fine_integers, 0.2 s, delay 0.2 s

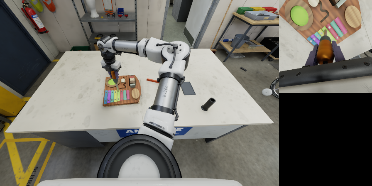R 766 171 200, 0 -1 -100, -34 -94 1, 34. Base. Head 0 52. Camera 245 0 683, 62 0 -79, 0 -100 0
76631,17085,19978,30895,-5365,64,3448,0,0,0,-6,9070

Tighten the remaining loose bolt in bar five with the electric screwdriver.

76511,17143,19591,30890,-5365,49,0,8,-20,-1,-21,9071
